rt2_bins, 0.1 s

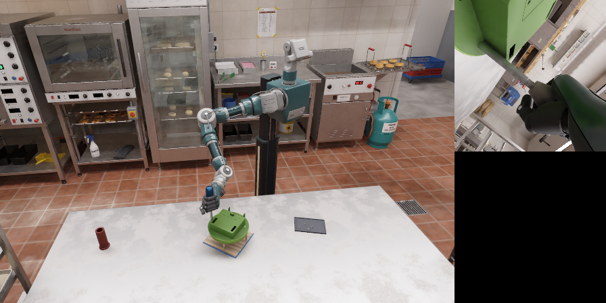R 280 -763 196, -9 -99 -12, 99 -7 -16, 0, tips 35 63 103, 20 36 70, 6 34 70, -9 30 65, -21 29 64. Base. Camera 1192 -1247 1069, -71 50 -50, 59 81 -2

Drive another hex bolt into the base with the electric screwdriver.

0 128 128 130 128 128 128 255 128 128 128 128 128 128 128 128 128 128 128 128 128 128 128 128 128 128
